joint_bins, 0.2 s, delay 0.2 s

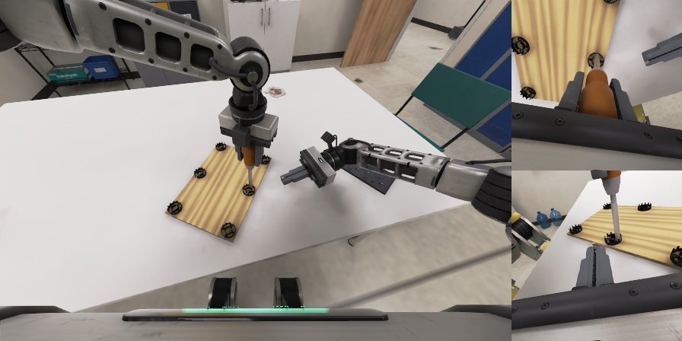R joints 58 44 -88 76 -22 71 -113, 395 -87 61, -34 92 -18, 94 34 0, 2. L joints 111 14 -114 99 -71 70 54, 401 15 145, -1 1 -100, -40 -92 0, 37. Torso joints 354. Base. Head 0 52. Camera 115 0 460, 62 0 -79, 0 -100 0

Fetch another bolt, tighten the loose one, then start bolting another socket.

128 128 128 128 128 128 128 0 128 128 128 128 128 128 128 62 128 128 128 128 128 128
